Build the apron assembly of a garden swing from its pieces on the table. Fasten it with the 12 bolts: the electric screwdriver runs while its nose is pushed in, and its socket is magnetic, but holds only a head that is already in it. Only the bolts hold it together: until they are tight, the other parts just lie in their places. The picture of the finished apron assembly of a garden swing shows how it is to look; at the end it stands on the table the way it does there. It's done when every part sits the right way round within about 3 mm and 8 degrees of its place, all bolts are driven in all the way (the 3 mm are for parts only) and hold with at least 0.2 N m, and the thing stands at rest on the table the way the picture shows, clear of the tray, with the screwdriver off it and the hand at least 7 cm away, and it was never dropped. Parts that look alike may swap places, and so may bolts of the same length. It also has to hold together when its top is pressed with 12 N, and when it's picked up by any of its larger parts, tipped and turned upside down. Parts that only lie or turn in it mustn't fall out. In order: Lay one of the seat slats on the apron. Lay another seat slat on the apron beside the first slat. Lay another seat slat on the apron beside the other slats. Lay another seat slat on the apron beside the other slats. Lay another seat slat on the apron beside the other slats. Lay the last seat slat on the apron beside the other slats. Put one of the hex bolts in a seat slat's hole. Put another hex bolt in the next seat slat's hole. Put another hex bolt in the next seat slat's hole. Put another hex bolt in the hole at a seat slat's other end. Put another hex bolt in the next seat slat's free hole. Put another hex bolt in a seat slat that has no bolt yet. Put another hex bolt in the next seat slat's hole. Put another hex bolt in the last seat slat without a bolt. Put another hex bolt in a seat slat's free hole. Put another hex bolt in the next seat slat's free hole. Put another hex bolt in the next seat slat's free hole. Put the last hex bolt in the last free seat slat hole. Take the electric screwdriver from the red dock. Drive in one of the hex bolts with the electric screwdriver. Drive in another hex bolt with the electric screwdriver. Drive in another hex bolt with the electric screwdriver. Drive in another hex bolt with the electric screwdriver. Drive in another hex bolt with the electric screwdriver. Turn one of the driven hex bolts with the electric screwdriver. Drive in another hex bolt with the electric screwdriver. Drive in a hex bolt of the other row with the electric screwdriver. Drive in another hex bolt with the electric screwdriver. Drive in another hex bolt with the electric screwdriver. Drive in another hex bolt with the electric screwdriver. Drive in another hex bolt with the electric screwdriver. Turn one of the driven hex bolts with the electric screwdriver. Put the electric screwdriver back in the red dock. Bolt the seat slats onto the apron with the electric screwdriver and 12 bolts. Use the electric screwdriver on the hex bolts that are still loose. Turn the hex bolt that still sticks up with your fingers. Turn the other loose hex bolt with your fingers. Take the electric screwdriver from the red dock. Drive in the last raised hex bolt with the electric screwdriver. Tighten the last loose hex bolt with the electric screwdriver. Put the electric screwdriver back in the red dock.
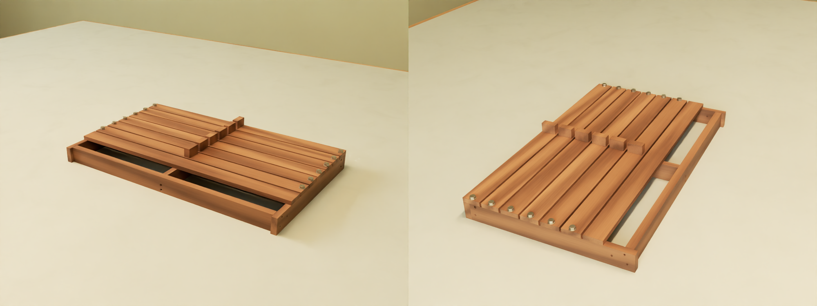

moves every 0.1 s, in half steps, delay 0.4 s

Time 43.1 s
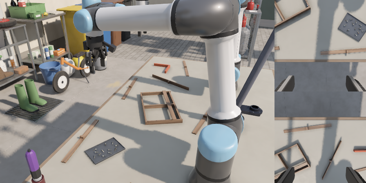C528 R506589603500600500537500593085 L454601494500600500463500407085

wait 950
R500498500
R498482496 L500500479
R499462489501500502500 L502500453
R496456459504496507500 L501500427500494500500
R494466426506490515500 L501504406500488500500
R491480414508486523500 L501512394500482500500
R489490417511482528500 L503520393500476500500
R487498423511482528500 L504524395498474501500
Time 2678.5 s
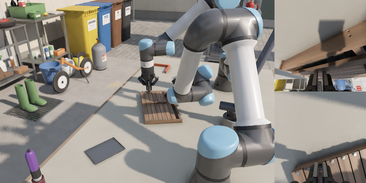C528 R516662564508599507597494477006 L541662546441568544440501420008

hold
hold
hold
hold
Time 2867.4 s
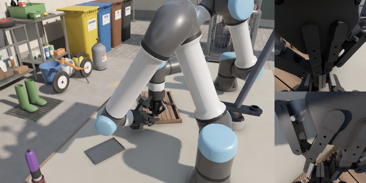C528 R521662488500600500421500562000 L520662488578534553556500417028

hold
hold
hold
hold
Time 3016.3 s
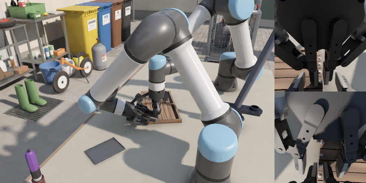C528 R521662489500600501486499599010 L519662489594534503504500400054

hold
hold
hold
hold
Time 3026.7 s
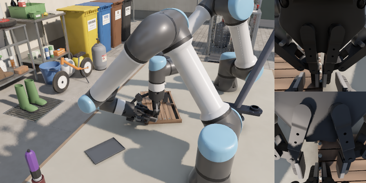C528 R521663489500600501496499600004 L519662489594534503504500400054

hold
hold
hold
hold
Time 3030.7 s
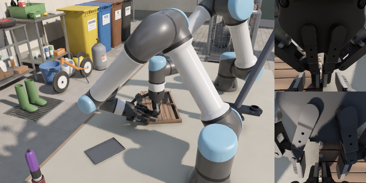C528 R521663489500600501491499600004 L519662489594534503504500400054

hold
hold
hold
R503546501
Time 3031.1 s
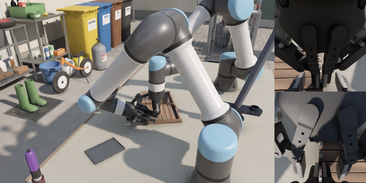C528 R521663489500600501491499600004 L519662489594534503504500400054

hold
hold
hold
hold
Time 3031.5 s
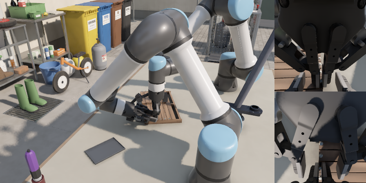C528 R521663489500600501491499600004 L519662489594534503504500400054

hold
hold
hold
hold
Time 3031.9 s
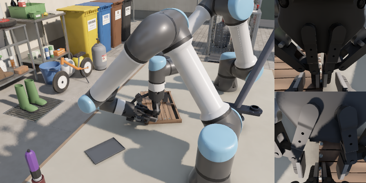C528 R521663489500600501491499600004 L519662489594534503504500400054

hold
hold
hold
hold
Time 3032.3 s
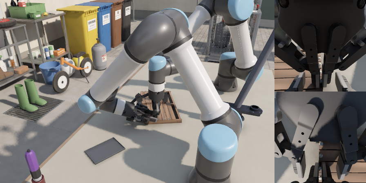C528 R521663489500600501491499600004 L519662489594534503504500400054

hold
hold
hold
R503544501
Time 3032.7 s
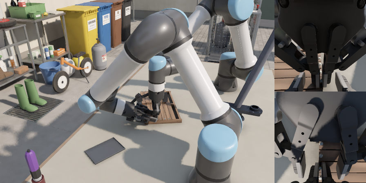C528 R521663489500600501491499600004 L519662489594534503504500400054

R503540501
R503536501
hold
R503534501
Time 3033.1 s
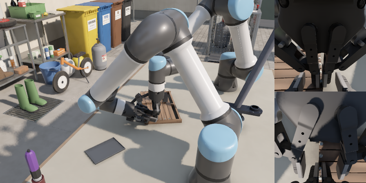C528 R521663489500600501491499600004 L519662489594534503504500400054

hold
hold
R503532501
hold
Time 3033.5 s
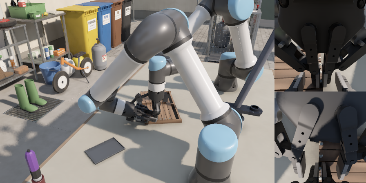C528 R521663489500600501491499600004 L519662489594534503504500400054

hold
hold
hold
hold
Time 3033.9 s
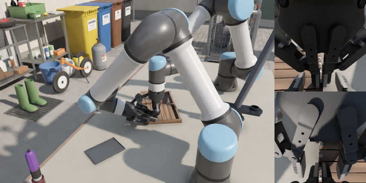C528 R521663489500600501491499600004 L519662489594534503504500400054

hold
hold
R503532501500500500514
R503532501500500500503
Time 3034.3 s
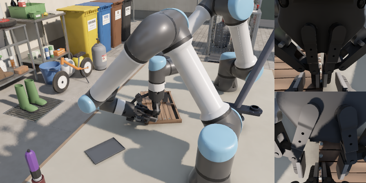C528 R521663489500600501491499600004 L519662489594534503504500400054

hold
R501500497498500501497
hold
R499502498
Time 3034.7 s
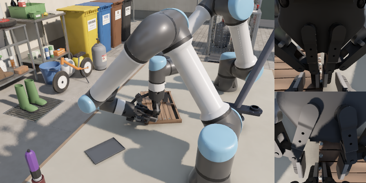C528 R521663489500600501491499600020 L519662489594534503504500400054

hold
hold
hold
hold
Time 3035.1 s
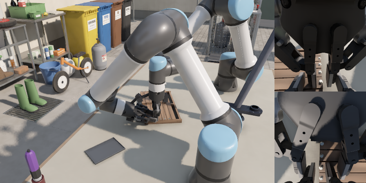C528 R521663488499600501491499600019 L519662489594534503504500400054

hold
R500500500500500500481
hold
hold
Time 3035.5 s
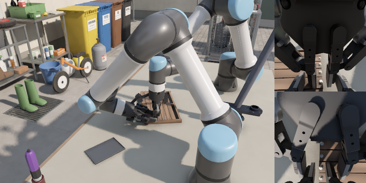C528 R521663488499600501491499600019 L519662489594534503504500400054

R500502500
R500508500
R500514500
R500518500
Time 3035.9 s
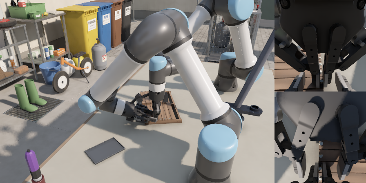C528 R521663488499600501491499600005 L519662489594534503504500400054

R500524500
R500528500
R500530500
hold
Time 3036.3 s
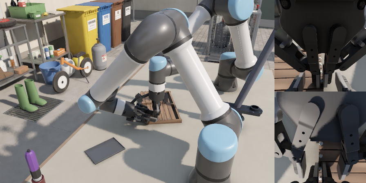C528 R521663488499600501491499600005 L519662489594534503504500400054

R500532500
hold
hold
hold
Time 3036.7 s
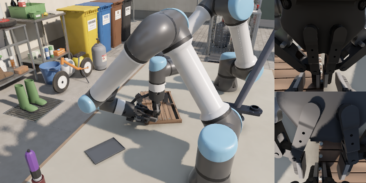C528 R521663488499600502492498600005 L519662489594534503504500400054

hold
hold
hold
hold
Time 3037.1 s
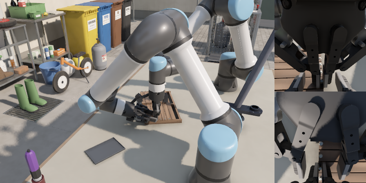C528 R521663488499600502492498600005 L519662489594534503504500400054

hold
hold
hold
hold
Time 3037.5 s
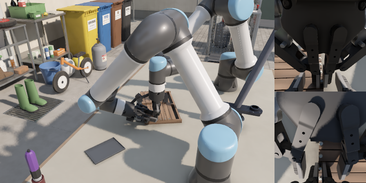C528 R521663488499600502492498600005 L519662489594534503504500400054

hold
hold
hold
hold
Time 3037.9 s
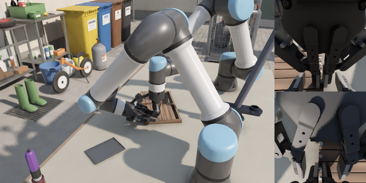C528 R521663488499600502492498600005 L519662489594534503504500400054

hold
hold
hold
hold
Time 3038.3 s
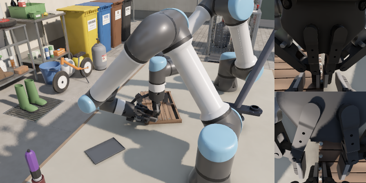C528 R521663488499600502492498600005 L519662489594534503504500400054

hold
hold
hold
hold
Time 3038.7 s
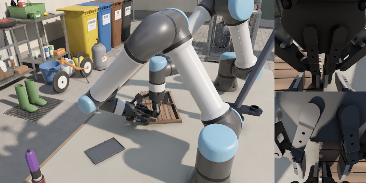C528 R521663488499600502492498600005 L519662489594534503504500400054

hold
hold
hold
hold
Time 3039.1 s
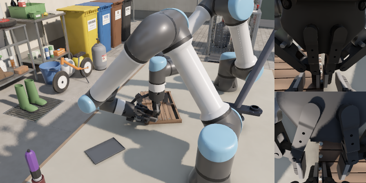C528 R521663488499600502492498600005 L519662489594534503504500400054

hold
hold
hold
hold
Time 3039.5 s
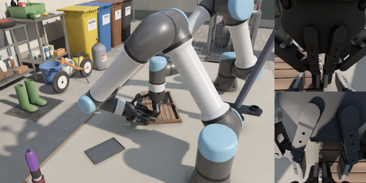C528 R521663488499600502492498600005 L519662489594534503504500400054

hold
hold
hold
hold
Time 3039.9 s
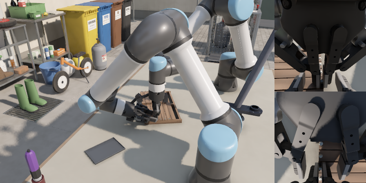C528 R521663488499600502492498600005 L519662489594534503504500400054

hold
hold
hold
hold
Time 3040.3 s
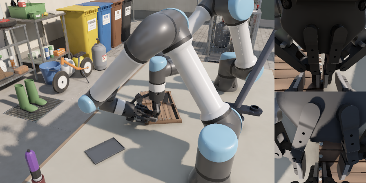C528 R521663488499600502492498600005 L519662489594534503504500400054

hold
hold
hold
hold
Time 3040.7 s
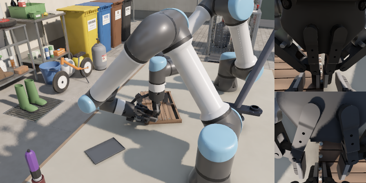C528 R521663488499600502492498600005 L519662489594534503504500400054

hold
hold
hold
hold
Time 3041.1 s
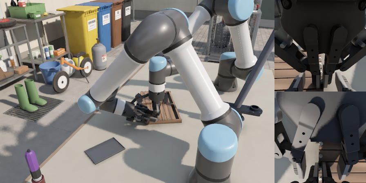C528 R521663488499600502492498600005 L519662489594534503504500400054

hold
hold
hold
hold
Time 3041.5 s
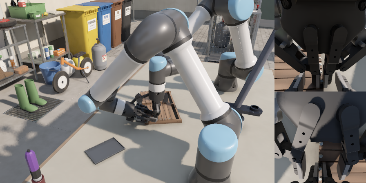C528 R521663488499600502492498600005 L519662489594534503504500400054

hold
hold
hold
hold
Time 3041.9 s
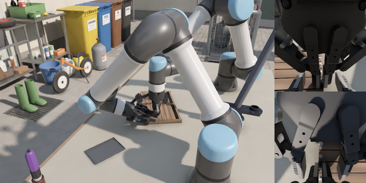C528 R521663488499600502492498600005 L519662489594534503504500400054

hold
hold
hold
hold
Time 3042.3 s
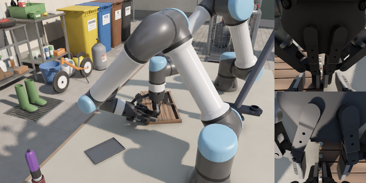C528 R521663488499600502492498600005 L519662489594534503504500400054

hold
hold
hold
hold
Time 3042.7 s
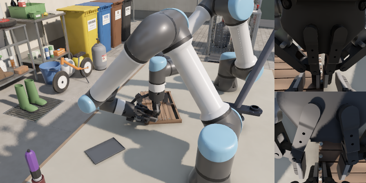C528 R521663488499600502492498600005 L519662489594534503504500400054

hold
hold
hold
hold
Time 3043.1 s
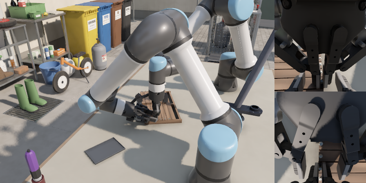C528 R521663488499600502492498600005 L519662489594534503504500400054

hold
L499500498500492500500
L499500498500484500500
L500500496500480500500
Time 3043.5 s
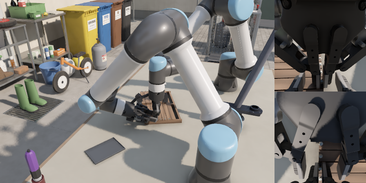C528 R521663488499600502492498600005 L519662489594534503504500400054

L500500496500480500500
L500500496500486500500
hold
hold
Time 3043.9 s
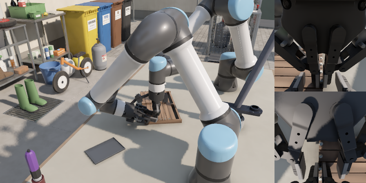C528 R521663488499600502492498600005 L519662489593534512513500401054

hold
hold
hold
hold
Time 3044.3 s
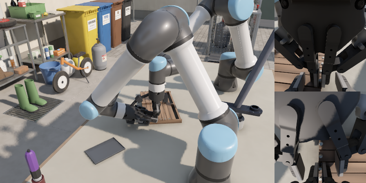C528 R521663488499600502492498600005 L519662488592534518519501402054

hold
hold
hold
hold
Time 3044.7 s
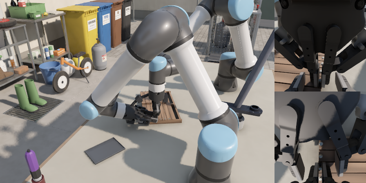C528 R521663488499600502492498600005 L519662488592534518519500402054

L500500500500500500460
L500500500500500500460
L500498500499500498460
L503500501499500498468
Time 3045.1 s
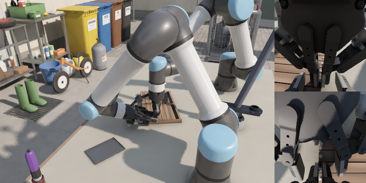C528 R521663488499600502492498600005 L519662488592534518519500402054

hold
hold
hold
hold
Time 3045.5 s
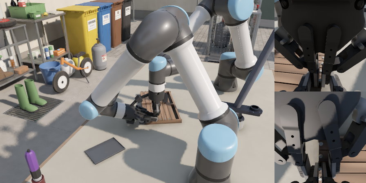C528 R521663488499600501492499600005 L519662488592534518519500402032

hold
hold
hold
hold
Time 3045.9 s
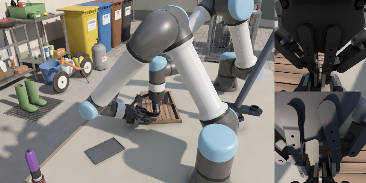C528 R521663488499600501492499600005 L519662488592534518519500402031

hold
hold
hold
hold
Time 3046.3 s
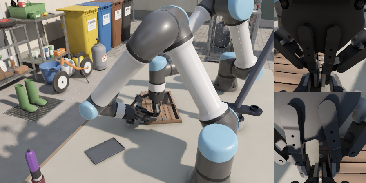C528 R521663488499600501492499600005 L519662488592534518519500402031

hold
hold
hold
hold
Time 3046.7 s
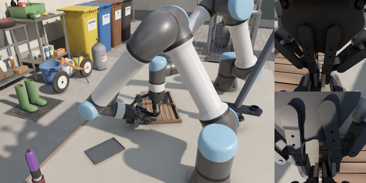C528 R521663488499600501491499600005 L519662488592534518519500402031

hold
hold
hold
hold
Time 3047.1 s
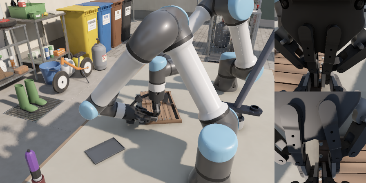C528 R521663488499600501492499600005 L519662488592534518519500402031

hold
hold
hold
hold
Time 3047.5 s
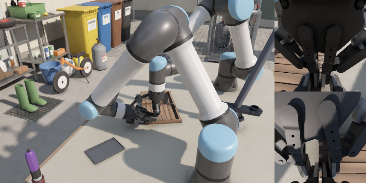C528 R521663488499600501491499600005 L519662488592534518519500402031

hold
hold
hold
hold
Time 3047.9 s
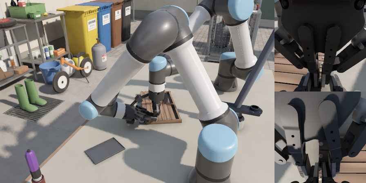C528 R521663488499600501491499600005 L519662488592534518519500402031

hold
hold
hold
hold
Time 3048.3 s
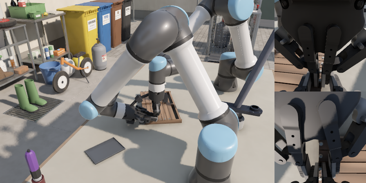C528 R521663488499600501491499600005 L519662488592534518519500402031

hold
hold
hold
hold
